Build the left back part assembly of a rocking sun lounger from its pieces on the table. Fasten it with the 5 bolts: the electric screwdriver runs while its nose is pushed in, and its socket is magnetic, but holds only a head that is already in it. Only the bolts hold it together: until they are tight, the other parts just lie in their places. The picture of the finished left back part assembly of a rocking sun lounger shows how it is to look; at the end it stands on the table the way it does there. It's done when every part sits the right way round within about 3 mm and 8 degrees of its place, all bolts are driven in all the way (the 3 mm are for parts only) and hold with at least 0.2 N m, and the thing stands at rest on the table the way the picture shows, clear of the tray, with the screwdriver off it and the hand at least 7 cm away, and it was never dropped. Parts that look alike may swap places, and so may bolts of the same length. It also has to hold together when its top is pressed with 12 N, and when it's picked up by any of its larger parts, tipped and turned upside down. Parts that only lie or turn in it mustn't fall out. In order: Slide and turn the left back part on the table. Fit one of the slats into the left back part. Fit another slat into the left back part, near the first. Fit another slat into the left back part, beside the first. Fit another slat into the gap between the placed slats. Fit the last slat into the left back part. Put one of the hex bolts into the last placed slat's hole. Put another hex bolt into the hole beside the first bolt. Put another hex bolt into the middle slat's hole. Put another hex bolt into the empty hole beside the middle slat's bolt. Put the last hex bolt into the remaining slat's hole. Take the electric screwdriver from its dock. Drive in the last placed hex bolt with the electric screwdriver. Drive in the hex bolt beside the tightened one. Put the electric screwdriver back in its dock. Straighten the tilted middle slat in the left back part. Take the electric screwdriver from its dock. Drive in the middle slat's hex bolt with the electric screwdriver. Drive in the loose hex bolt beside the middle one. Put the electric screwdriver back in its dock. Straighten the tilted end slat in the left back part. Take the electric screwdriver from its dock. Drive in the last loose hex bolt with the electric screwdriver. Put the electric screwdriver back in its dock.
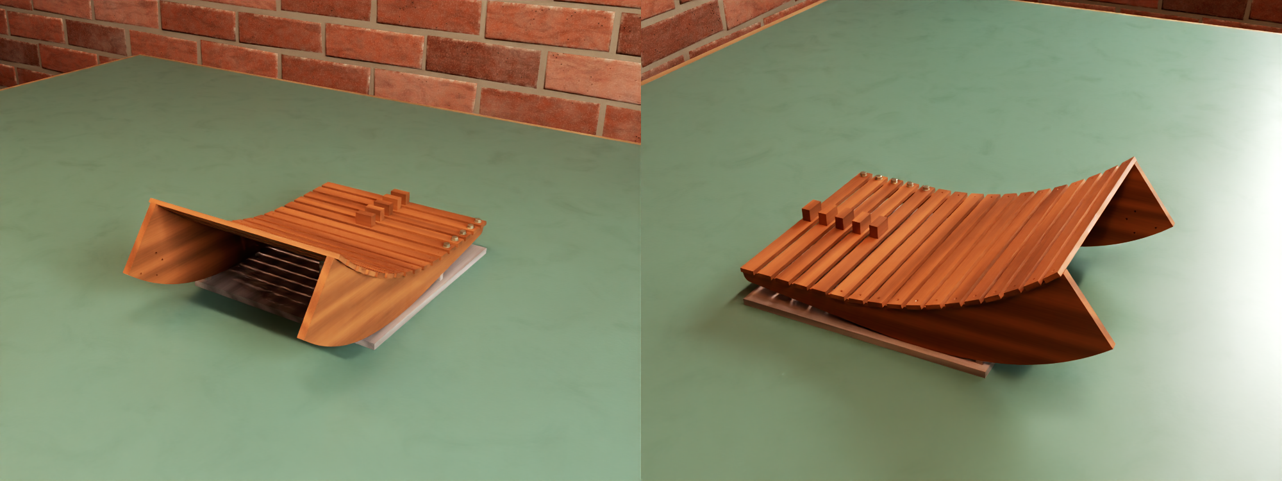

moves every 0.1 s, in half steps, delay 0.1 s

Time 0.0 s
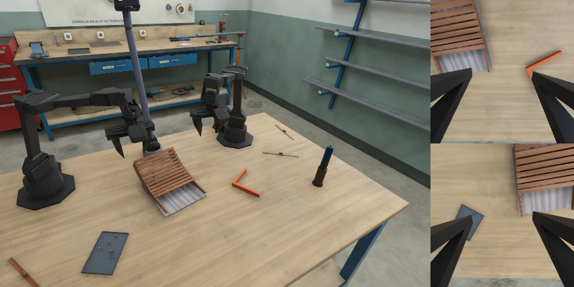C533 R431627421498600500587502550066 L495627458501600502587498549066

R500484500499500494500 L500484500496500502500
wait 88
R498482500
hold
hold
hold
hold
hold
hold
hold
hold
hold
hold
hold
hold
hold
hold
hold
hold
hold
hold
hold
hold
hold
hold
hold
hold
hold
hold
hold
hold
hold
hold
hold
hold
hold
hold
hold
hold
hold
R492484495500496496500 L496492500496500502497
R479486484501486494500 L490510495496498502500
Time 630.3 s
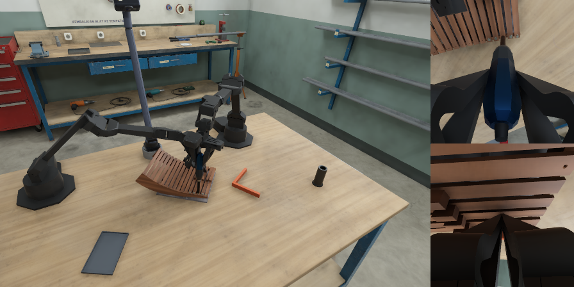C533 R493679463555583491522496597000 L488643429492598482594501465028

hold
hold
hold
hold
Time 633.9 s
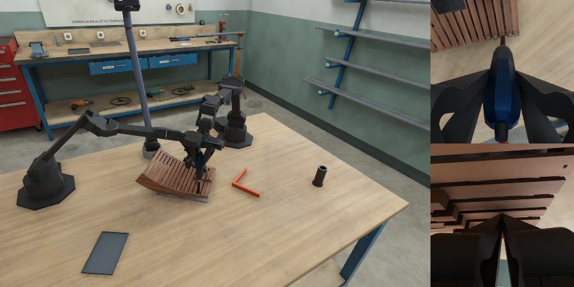C533 R493679463555583491522496597000 L488642429491598481594502466028

L494486499498500504500
hold
hold
L496486498
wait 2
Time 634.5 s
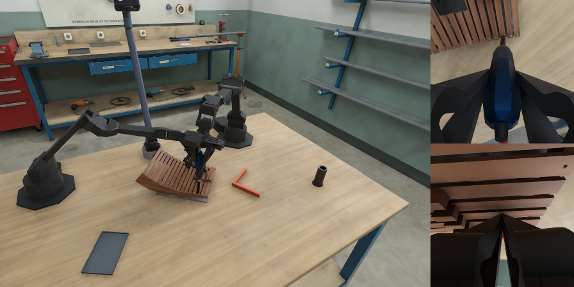C533 R493679463555583491522496597000 L488642429491598482594502466028

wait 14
L498484498
L498482498
L498484500498500502500
L498486500
hold
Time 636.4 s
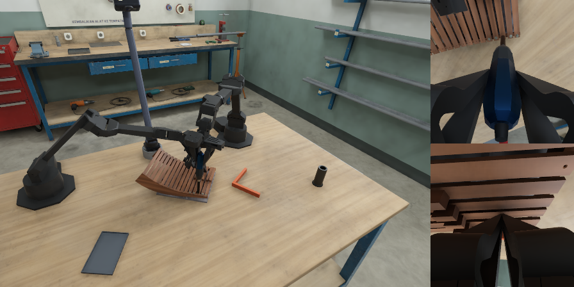C533 R493679463555583491522496597000 L488642429491598482594502466028

L498486500498500502500
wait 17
L498488498
L500492498
L500496498500500500500
L502504498502500500500
L502510500504500498500
L502514500
L502514500504500498500
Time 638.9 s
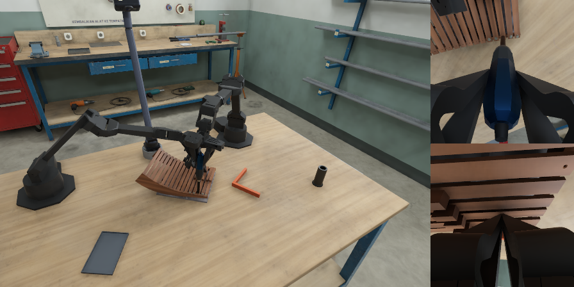C533 R493679463555583491522496597000 L488643429491598483594503466028

hold
hold
hold
hold
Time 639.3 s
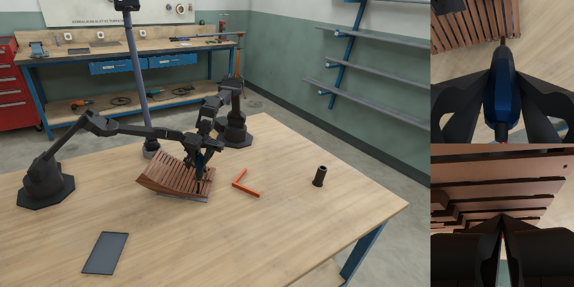C533 R493679463555583491522496597000 L488644429491598483594503466028

hold
hold
hold
hold
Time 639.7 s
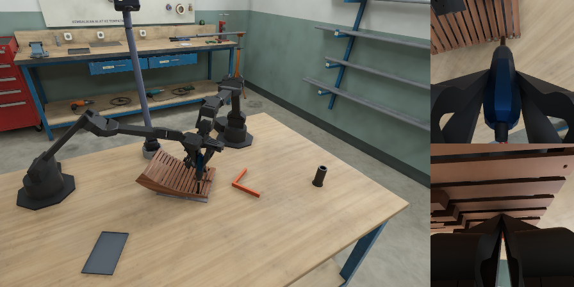C533 R493679463555583491522496597000 L488644429491598483594503466028

L504506502
hold
L499510506502500496500
L495514508503500492500
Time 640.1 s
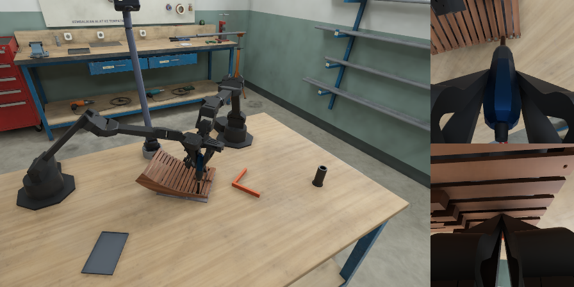C533 R493679463555583491522496597000 L488644429491598483594503466028

L491518509503502490500
L489518511503502488500
L489520511
L491520513
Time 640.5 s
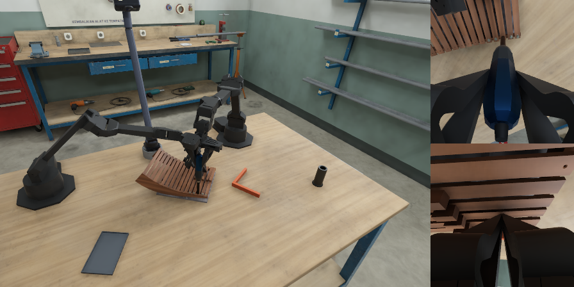C533 R493679463555583491522496597000 L487644429494598482594499465028

hold
L495522510
L495522510
L495524510
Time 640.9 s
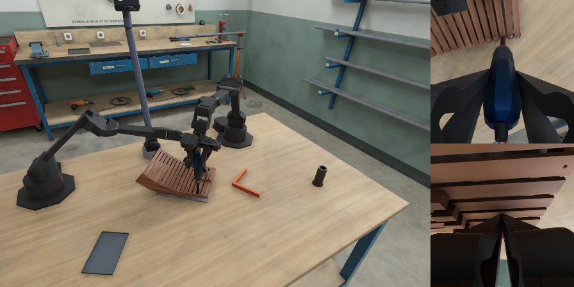C533 R493679463555583491522496597000 L486644429496598482594498465028

hold
L495524512
L495526512
L495526512508502497500
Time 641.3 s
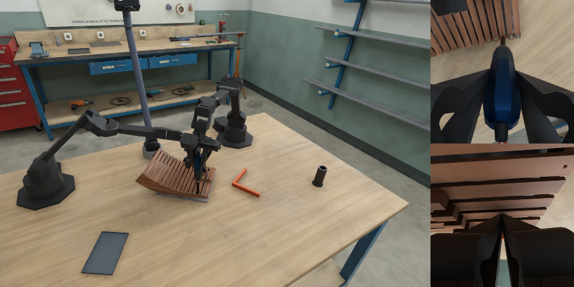C533 R493679463555583491522496597000 L486644429496598482594498465028

hold
L495528512
hold
L495530512
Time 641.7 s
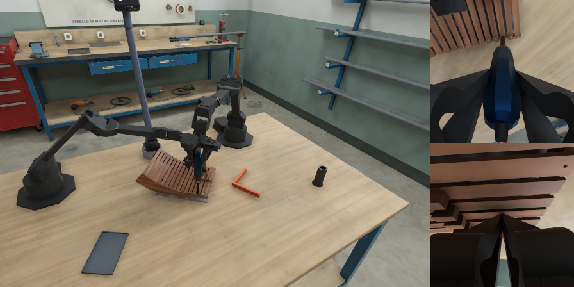C533 R493679463555583491522496597000 L486645429496598482594498465028

hold
L495532512
hold
hold
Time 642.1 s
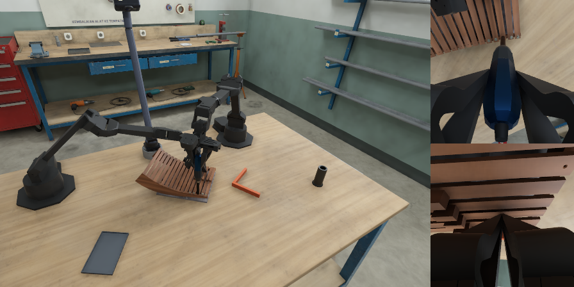C533 R493679463555583491522496597000 L486645429496598482594498465028

L495532512
hold
hold
hold
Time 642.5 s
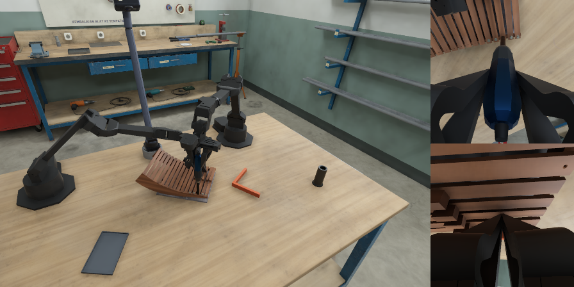C533 R493679463555583491522496597000 L486645429496598482594498466028

L495532512510502495500
hold
hold
hold
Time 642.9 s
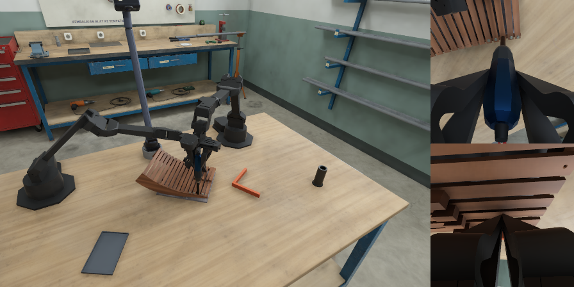C533 R493679463555583491522496597000 L486645429496598482594498466028

hold
hold
hold
hold
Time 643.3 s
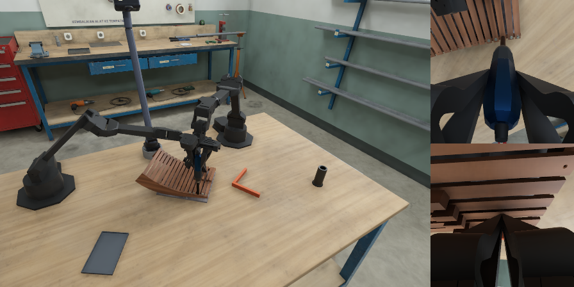C533 R493679463555583491522496597000 L486645429496598482594497466028

hold
hold
hold
hold
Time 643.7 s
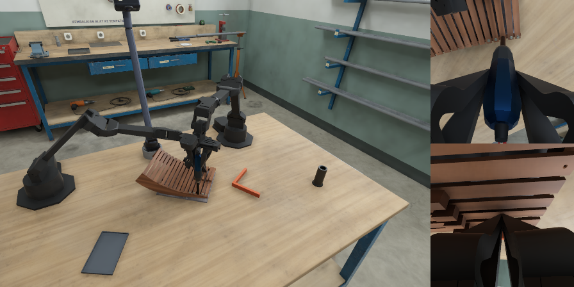C533 R493679463555583491522496597000 L486645429496598482594497466028

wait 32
R496500496500500502500
R493514493500502504500
R489526491499502508500 L497520512506502499500
R485534493499502510500 L498488506498500500500
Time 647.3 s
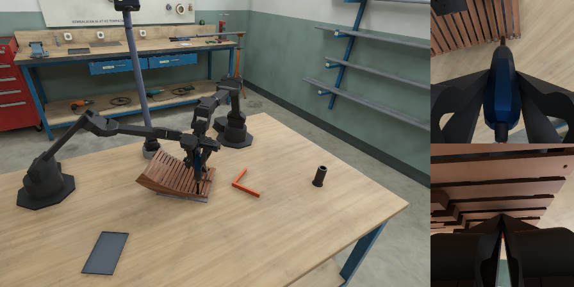C533 R493679463555583491522496597000 L486645429496598482594497466028

R481538492 L498460502492500503500
L500446498490498505500
L502442494
L501450492492498503500
